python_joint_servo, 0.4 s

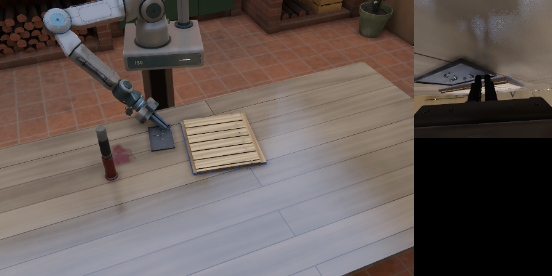R joints 72 85 41 129 -39 -2 98, 404 22 18, 33 69 -64, -90 44 0, 6. Torso joints 605. Base. Camera 1711 56 1097, -74 8 -66, 12 99 0
arm.servo_j([1.256, 1.479, 0.708, 2.256, -0.675, -0.033, 1.717])
arm.gripper.move(0.006)
torso.move(0.605)
base.move(0.000, 0.000, 0.000)

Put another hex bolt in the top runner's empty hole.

arm.servo_j([1.184, 1.405, 0.708, 2.275, -0.631, -0.063, 1.746])
arm.gripper.move(0.003)
